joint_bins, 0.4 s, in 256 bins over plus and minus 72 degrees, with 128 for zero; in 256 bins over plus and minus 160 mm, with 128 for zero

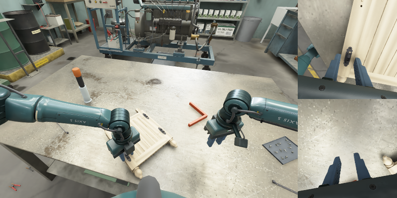R joints 71 59 -87 113 -104 82 -140, 404 -255 107, 0 0 -100, -26 97 0, 30. L joints 82 28 -112 107 -104 68 122, 381 88 51, -2 0 -100, 64 -77 -1, 30. Torso joints 405. Base. Head 0 41. Camera 114 0 581, 75 0 -66, 0 -100 0

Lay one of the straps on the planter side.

128 128 128 128 128 128 128 69 129 128 129 129 129 129 128 69 128 128 128 128 128 128
